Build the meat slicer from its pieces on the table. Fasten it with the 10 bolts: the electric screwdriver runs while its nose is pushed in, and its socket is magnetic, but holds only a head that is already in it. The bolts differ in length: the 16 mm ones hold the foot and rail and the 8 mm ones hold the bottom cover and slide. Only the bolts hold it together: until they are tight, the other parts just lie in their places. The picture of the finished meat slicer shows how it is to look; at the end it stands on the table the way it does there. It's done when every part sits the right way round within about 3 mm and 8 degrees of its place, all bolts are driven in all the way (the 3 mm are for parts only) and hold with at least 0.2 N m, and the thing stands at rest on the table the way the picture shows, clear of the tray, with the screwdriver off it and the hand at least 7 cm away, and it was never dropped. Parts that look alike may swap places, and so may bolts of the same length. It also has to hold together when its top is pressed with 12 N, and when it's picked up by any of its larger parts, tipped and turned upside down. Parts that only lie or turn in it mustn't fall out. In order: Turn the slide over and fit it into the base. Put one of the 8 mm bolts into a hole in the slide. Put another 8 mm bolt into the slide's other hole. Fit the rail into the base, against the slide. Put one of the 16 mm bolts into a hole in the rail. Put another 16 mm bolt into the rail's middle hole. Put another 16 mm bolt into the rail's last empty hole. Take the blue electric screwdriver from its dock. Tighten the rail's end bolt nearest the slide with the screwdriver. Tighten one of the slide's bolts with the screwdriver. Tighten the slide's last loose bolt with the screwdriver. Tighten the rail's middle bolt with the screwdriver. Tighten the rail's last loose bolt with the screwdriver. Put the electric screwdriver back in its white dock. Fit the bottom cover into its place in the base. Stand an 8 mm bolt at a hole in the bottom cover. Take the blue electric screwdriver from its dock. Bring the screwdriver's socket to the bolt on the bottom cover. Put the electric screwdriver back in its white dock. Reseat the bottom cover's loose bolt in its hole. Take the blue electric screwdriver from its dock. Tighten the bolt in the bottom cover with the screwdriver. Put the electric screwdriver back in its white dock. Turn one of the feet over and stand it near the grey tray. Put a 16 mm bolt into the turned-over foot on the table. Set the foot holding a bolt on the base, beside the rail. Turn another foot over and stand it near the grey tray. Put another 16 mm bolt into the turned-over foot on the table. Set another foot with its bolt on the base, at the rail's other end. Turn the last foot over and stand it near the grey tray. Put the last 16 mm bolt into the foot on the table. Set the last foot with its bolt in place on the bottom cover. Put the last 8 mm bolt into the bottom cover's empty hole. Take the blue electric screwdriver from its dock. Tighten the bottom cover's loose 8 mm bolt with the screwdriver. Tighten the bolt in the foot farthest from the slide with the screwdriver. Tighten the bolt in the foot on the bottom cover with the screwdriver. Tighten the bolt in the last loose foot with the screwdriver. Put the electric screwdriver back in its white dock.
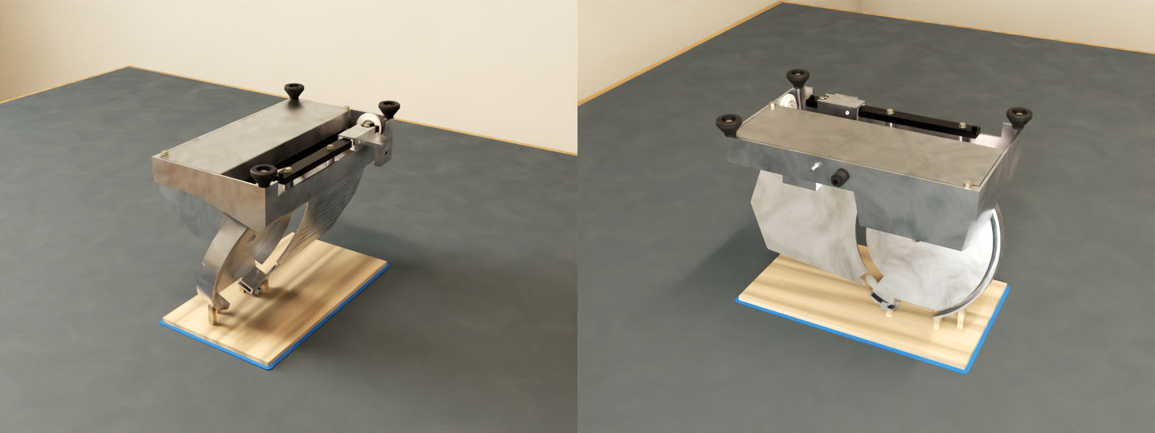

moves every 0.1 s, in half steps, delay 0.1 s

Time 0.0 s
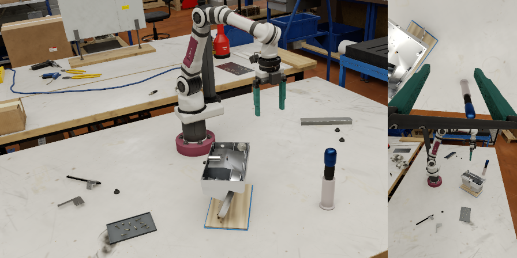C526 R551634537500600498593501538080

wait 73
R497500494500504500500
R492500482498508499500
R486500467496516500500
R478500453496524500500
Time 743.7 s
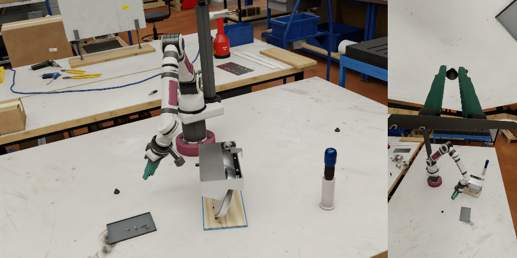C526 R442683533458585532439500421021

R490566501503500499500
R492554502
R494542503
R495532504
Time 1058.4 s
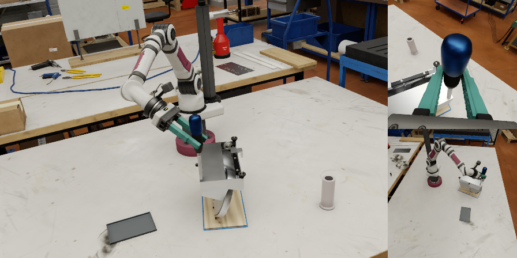C526 R495628483574554460453499412030

hold
hold
hold
R500506500
hold
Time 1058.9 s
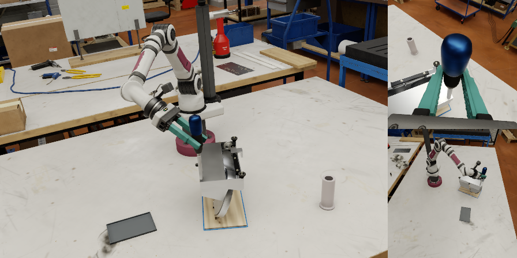C526 R495628483574554460453499412030

hold
hold
hold
hold
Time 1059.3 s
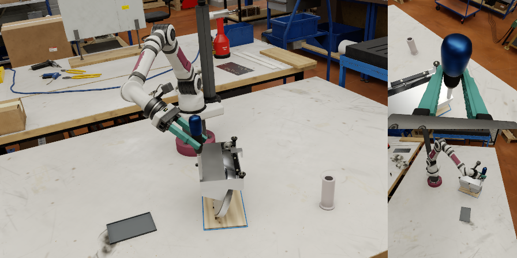C526 R495629483574554460453499412030

hold
hold
R500506500
hold
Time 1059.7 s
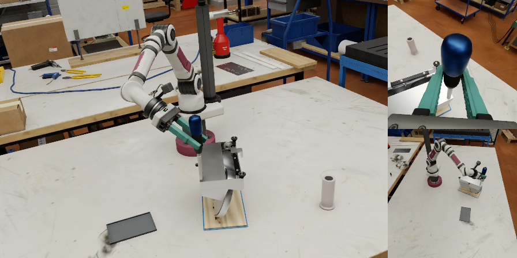C526 R495629483574554460453499412030

hold
hold
R500506500
hold
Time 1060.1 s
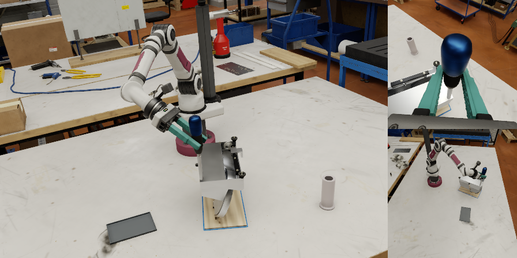C526 R495629483574554460453499412030

hold
R502506501
hold
R500506500
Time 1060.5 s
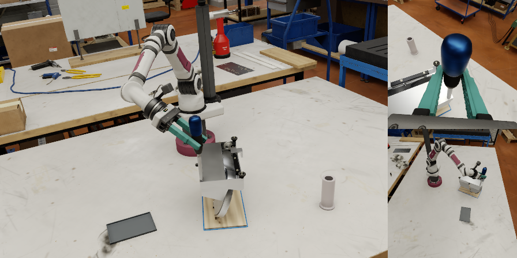C526 R495629483574554460453499412030

R500506500
hold
hold
R500506500
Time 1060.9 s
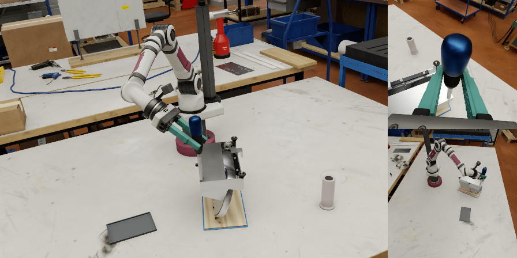C526 R495629483574554460453499412030

hold
hold
R500506500
hold
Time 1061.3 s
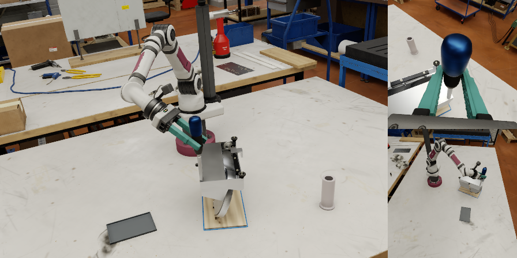C526 R495629483574554460453499412030

R500508500
hold
hold
hold
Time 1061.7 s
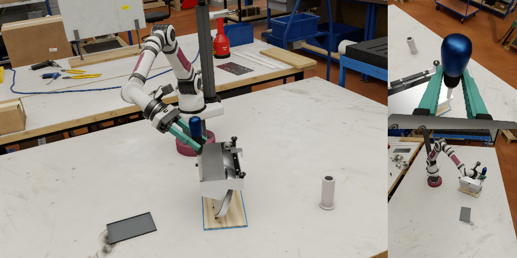C526 R495630483574554460453499412030

hold
hold
R500506500
hold
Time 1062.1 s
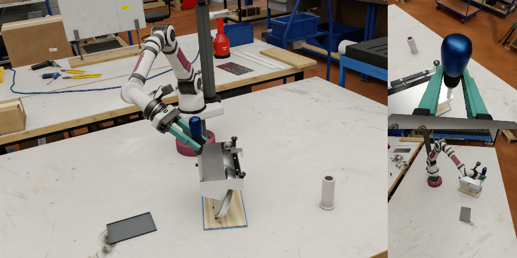C526 R495630483574554461453499411030

hold
hold
hold
hold
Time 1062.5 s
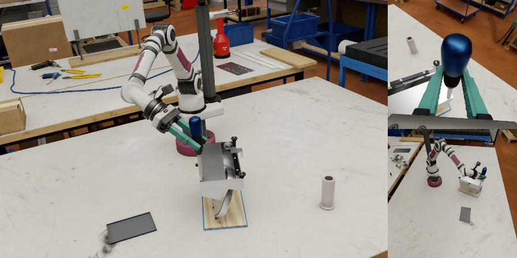C526 R495630483574554460453499412030

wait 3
R500504500
R500500500
R500492500
R503484499
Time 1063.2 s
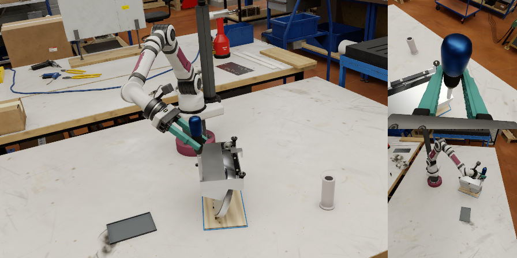C526 R495629483574554461453499412030

R510472499500498500500
R520464497498494499500
R537462495498490499500
R556460494498484499500
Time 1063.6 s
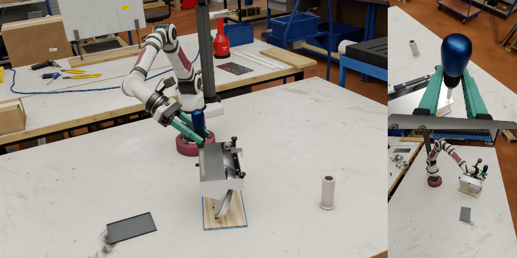C526 R500622483576555464457499410030

R572462494501480498500
R580464496501478498500
R576472499498480499500
R568482501498482499500
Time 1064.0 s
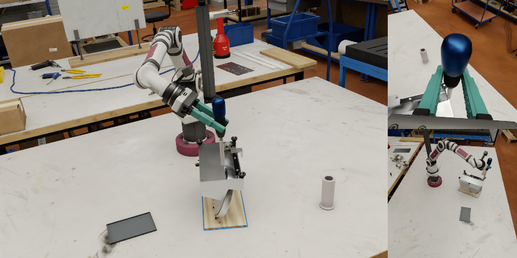C526 R516615482580555476472499404030

R554492502501486498500
R537500502501492498500
R521506503498496499500
R508506502
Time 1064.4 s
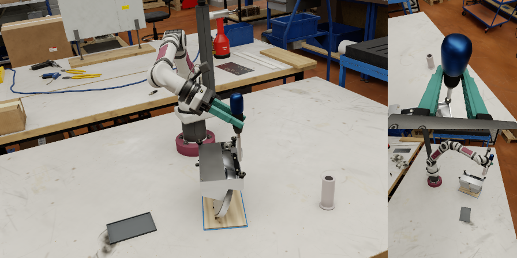C526 R524615483582555482479499402030

R502504501
hold
R500500500502500501500
hold
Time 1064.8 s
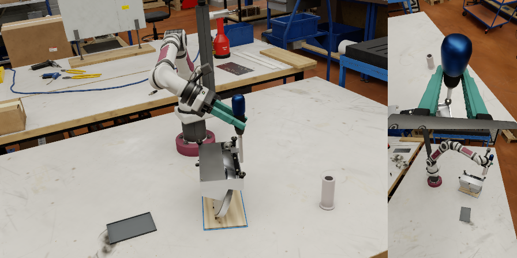C526 R525616483582555482479500402030

hold
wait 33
R500502500
R500508500
R500518500
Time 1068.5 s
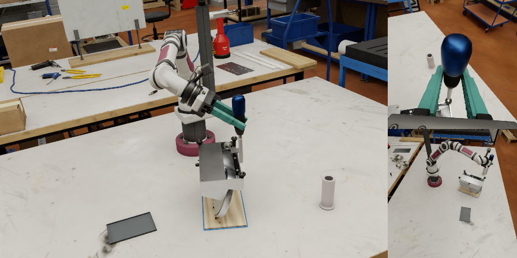C526 R525616483582555482479500402030

R498528499
R498528499
R500526500
R500520500
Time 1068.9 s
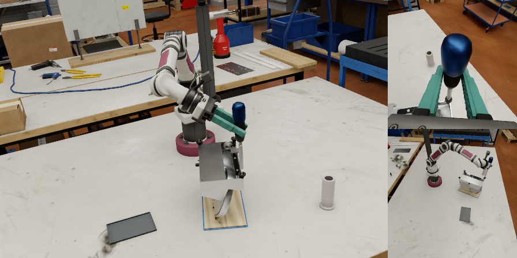C526 R525622482582555482479500402030

R500514500
R500506500
R500502500
hold
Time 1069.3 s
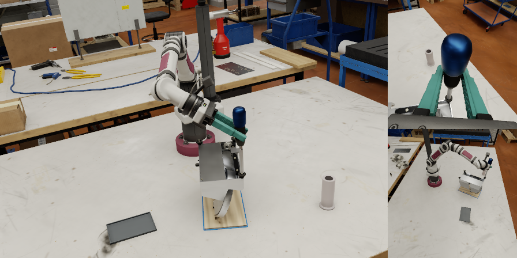C526 R525624482582555482479500402030

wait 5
R500504500
hold
R500506500
hold
hold
R500506500
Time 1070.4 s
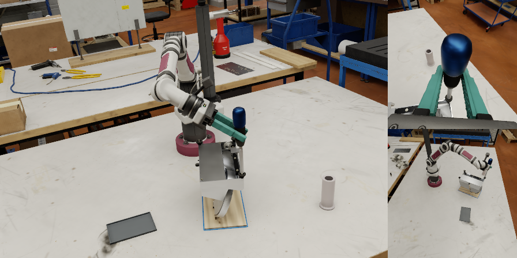C526 R525625482582555482479500402030

hold
hold
R499506502
R499508502
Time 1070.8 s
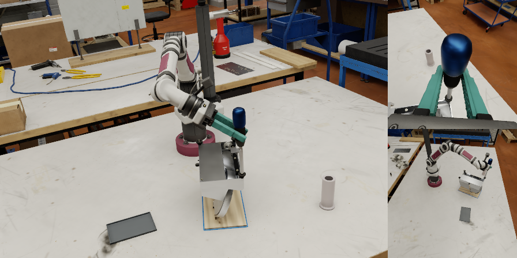C526 R525625482582555482479499402030

hold
hold
hold
R500506500
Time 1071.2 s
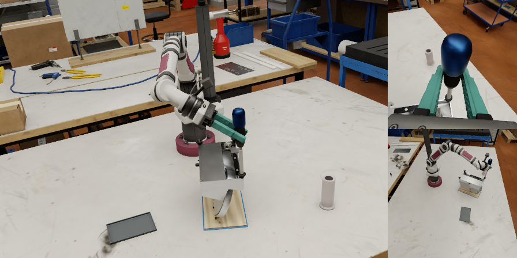C526 R525625483582555482479499402030

hold
hold
hold
hold
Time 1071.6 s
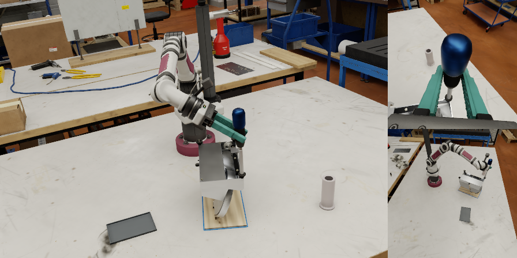C526 R525626483582555482479499402030

hold
hold
R500506500
hold
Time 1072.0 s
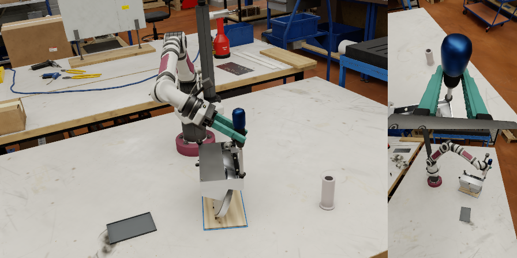C526 R525626483582555482479499402030

R500506500
hold
R500506500
hold
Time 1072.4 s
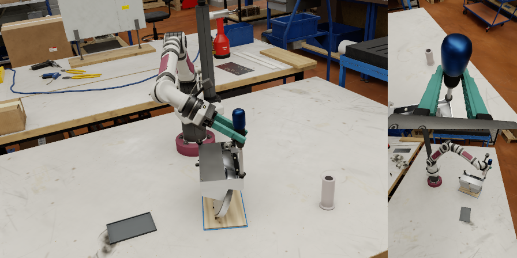C526 R525626482582555482479500402030

R500508500
hold
hold
hold
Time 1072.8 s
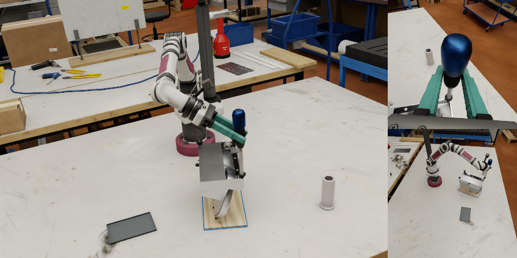C526 R525626482582555482479500402030

hold
hold
hold
hold
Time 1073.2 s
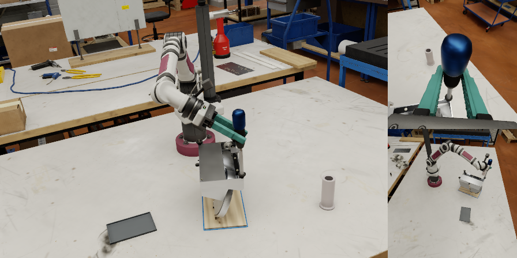C526 R525626482582555482479500402030

R502506501
R502508501
R500506500
hold
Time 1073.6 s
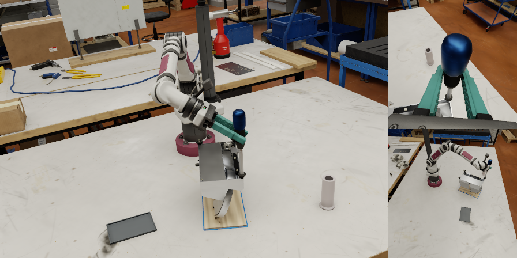C526 R525627483582555482479499402030

R500506500
hold
hold
R500506500
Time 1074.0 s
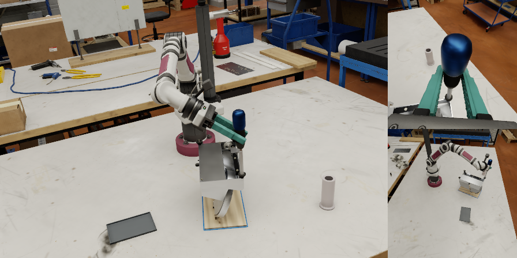C526 R525627482582555482479500402030

R500508500
hold
hold
hold
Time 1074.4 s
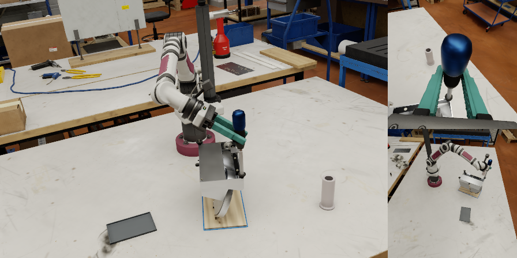C526 R525627482582555482479500402030

hold
hold
hold
hold
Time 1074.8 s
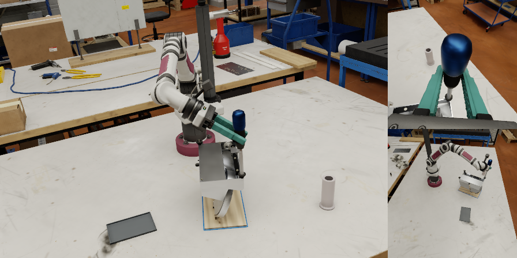C526 R525627482582555482479500402030

R502508501
hold
R500506500
hold
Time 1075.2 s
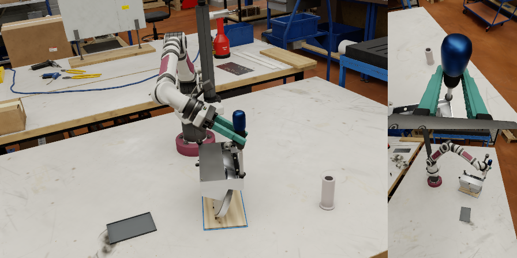C526 R525627483582555482479499402030

hold
hold
hold
hold
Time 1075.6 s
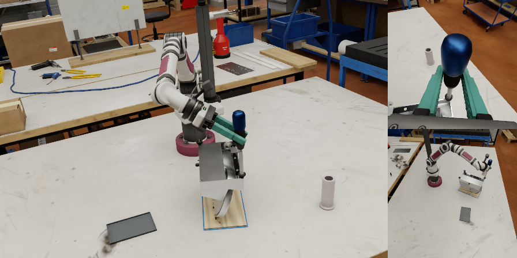C526 R525627482582555482479500402030

R500508500
hold
R500506500
hold
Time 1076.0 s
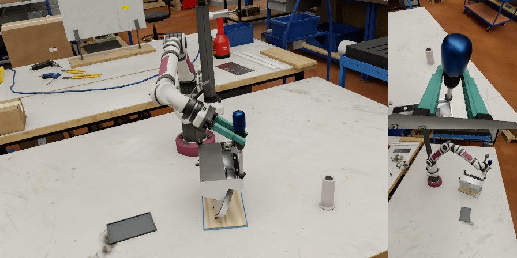C526 R525627482582555482479500402030

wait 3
R502508501
hold
hold
R500506500
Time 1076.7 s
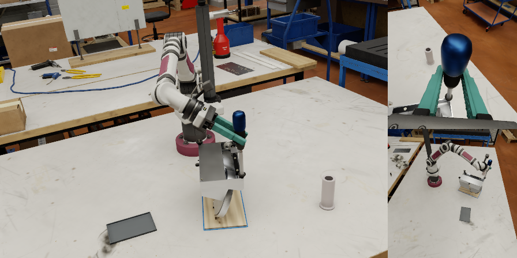C526 R525628483582555482479499402030

hold
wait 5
R500504500
R500498500
R502490501
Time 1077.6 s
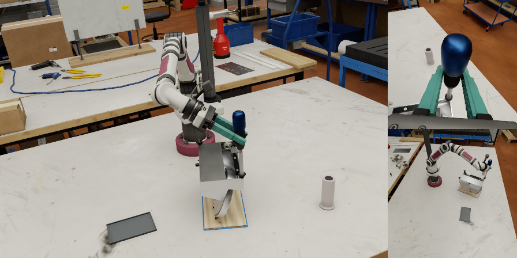C526 R525627482582555482479500402030

R497482505
R488472509
R473466519
R460466531500502500500
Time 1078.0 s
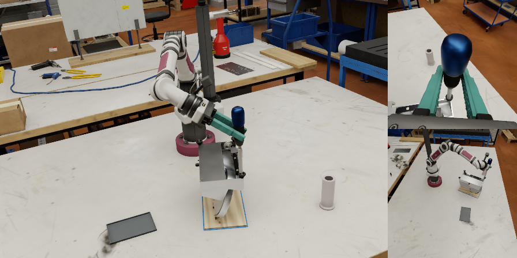C526 R523623484581555482479500402030

R448468544499504502500
R441472557501504503500
R440476567
R442480575502502501500
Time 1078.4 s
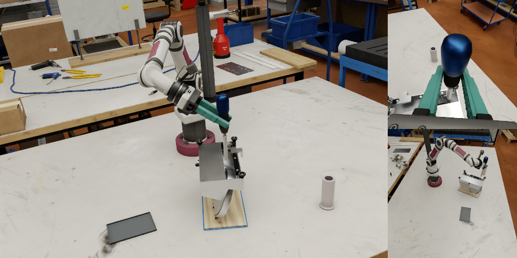C526 R513617492580556479475499403030

R448482578502504501500
R453484581502504501500
R460488585503504499500
R467492589503504499500
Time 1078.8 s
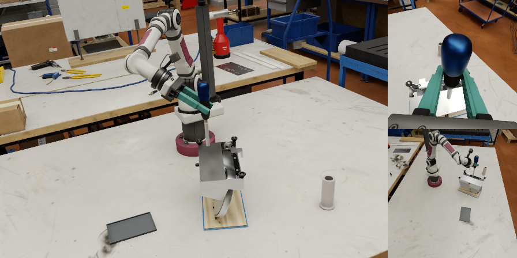C526 R501613509579556476472499404030

R474494588503504499500
R483500584500502500500
R490506572500502500500
R495512554503502499500
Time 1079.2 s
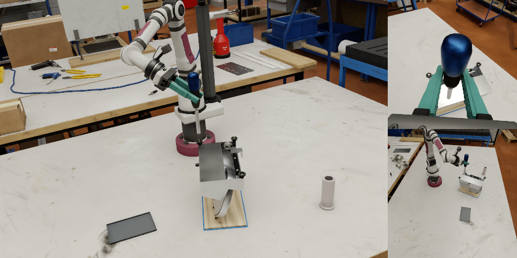C526 R495612530579555471467498406030

R500514537
R501512519
R501510507
hold
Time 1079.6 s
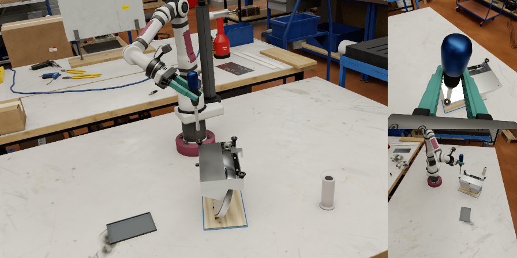C526 R495615536579555471466500406030

hold
hold
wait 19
R500504500
R499510502
